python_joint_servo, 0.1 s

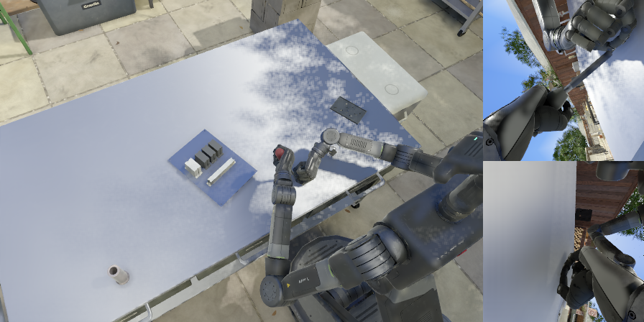R joints 46 13 -54 72 100 -69 -145, 447 98 5, 33 75 -57, -92 40 0, 0, tips 18 41 106, 21 51 107, 7 45 63, -10 43 56, -22 42 51. L joints 14 38 -22 120 31 -27 -61, 532 164 150, 95 7 -29, -13 97 -19, 0, tips 35 -62 104, 20 -35 71, 5 -34 71, -9 -30 68, -21 -28 66. Torso joints 256. Base. Camera 28 654 1244, 41 -28 -87, -50 -86 4
right.servo_j([0.797, 0.228, -0.951, 1.264, 1.746, -1.201, -2.524])
right.gripper.move(0.000)
right.move_thumb(0.018, 0.041, 0.106)
right.move_index(0.021, 0.051, 0.107)
right.move_middle(0.007, 0.045, 0.063)
right.move_ring(-0.010, 0.043, 0.056)
right.move_little(-0.022, 0.042, 0.051)
left.servo_j([0.248, 0.655, -0.387, 2.089, 0.545, -0.465, -1.072])
left.gripper.move(0.000)
left.move_thumb(0.035, -0.062, 0.104)
left.move_index(0.020, -0.035, 0.071)
left.move_middle(0.005, -0.034, 0.071)
left.move_ring(-0.009, -0.030, 0.068)
left.move_little(-0.021, -0.028, 0.066)
torso.move(0.256)
base.move(0.000, 0.000, 0.000)

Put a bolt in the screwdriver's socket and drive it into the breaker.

right.servo_j([0.792, 0.247, -0.948, 1.295, 1.743, -1.202, -2.507])
right.move_thumb(0.020, 0.054, 0.097)
right.move_index(0.023, 0.038, 0.098)
right.move_middle(0.007, 0.045, 0.064)
right.move_ring(-0.010, 0.042, 0.057)
right.move_little(-0.021, 0.041, 0.052)
left.servo_j([0.288, 0.699, -0.363, 2.110, 0.587, -0.504, -1.043])
left.move_thumb(0.034, -0.065, 0.102)
left.move_index(0.020, -0.043, 0.056)
left.move_middle(0.005, -0.045, 0.055)
left.move_ring(-0.010, -0.040, 0.050)
left.move_little(-0.022, -0.040, 0.047)
